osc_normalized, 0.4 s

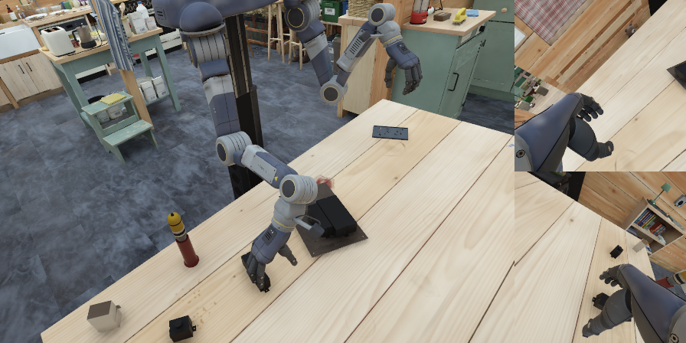R 528 -418 862, 10 5 -99, -25 -97 -7, 90, tips 15 -6 125, 21 100 126, 4 99 126, -13 100 122, -27 99 105. L 444 268 1083, 0 0 -100, -98 18 0, 54, tips 15 -12 124, 21 -81 125, 4 -81 126, -13 -82 122, -27 -84 109. Base. Camera 885 -703 1562, -62 47 -62, 67 73 -12

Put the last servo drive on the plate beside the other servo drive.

[0.023, 0.007, -0.011, -0.031, 0.004, 0.022, -0.88, 0.000, 0.000, 0.000, 0.000, 0.000, 0.000, 0.000, 0.000, 0.000, 0.000, 0.000, 0.000, 0.000, 0.000, 0.000, 0.000, 0.000, 0.000, 0.000, 0.000, 0.000, -0.12, 0.000, 0.000, 0.000, 0.000, 0.000, 0.000, 0.000, 0.000, 0.000, 0.000, 0.000, 0.000, 0.000, 0.000, 0.000, 0.000, 0.000, 0.000]
